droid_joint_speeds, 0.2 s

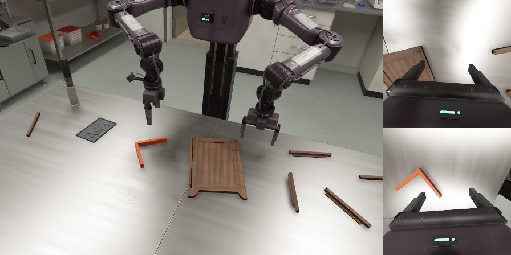R joints 80 26 -90 79 -84 -8 42, 525 -120 871, 0 -1 -100, -98 -18 0, 110. L joints 59 56 -72 92 -82 -17 122, 466 299 825, 0 0 -100, 0 100 0, 110. Torso joints 736. Base. Camera 1338 304 1490, -76 -24 -60, -33 94 4

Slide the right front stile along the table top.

[0.00, 0.00, 0.00, -0.01, 0.00, 0.00, -0.01, 0.00, 0.22, -0.03, -0.29, 0.04, 0.07, 0.10, -0.13, 0.36, 0.001, 0.000, 0.000, 0.00]
